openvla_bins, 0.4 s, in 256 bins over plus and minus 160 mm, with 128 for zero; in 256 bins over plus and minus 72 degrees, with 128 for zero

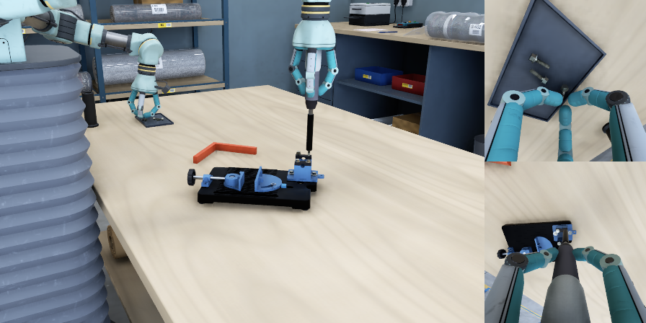R 153 -158 1063, 0 94 33, 74 23 -64, 21, tips 0 -20 146, 16 10 146, -15 8 146. L -347 -152 1662, -16 95 26, 3 27 -96, 11, tips 0 13 132, 11 -6 133, -12 -7 132. Base. Camera 438, -1 -94 -34

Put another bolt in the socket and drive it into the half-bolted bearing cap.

128 131 129 128 128 128 12 128 128 128 128 128 128 128 128 128 128 135 130 128 127 128 3 128 124 128 125 130 128 131 130 128 128 128 128
